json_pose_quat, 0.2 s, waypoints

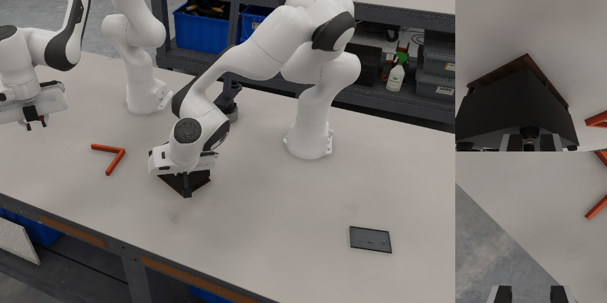R 615 -336 1018, 0 0 -100, -76 65 0, 33. L 472 60 864, -35 -32 -88, 60 -80 5, 15. Camera 1274 567 1697, -71 -31 -63, -41 91 1
{"right": {"position": [0.615, -0.336, 1.018], "rotation": [0.002, 0.420, -0.907, -0.001], "gripper": 0.033}, "left": {"position": [0.472, 0.060, 0.864], "rotation": [0.102, 0.922, 0.301, -0.220], "gripper": 0.015}}

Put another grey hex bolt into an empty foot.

{"right": {"position": [0.615, -0.336, 1.019]}, "left": {"rotation": [0.101, 0.923, 0.301, -0.220]}}
